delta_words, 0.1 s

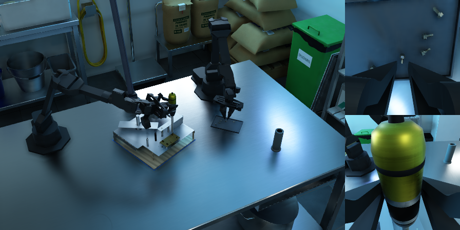R -11 1059 1395, 82 33 47, 50 1 -87, 34. L 262 1281 1572, 0 100 1, -88 0 48, 13. Camera 1308, -1 63 78, 100 1 0

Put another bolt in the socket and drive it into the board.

R down 2 away 1 tipaway 0 close 5 L down 6 cw 1
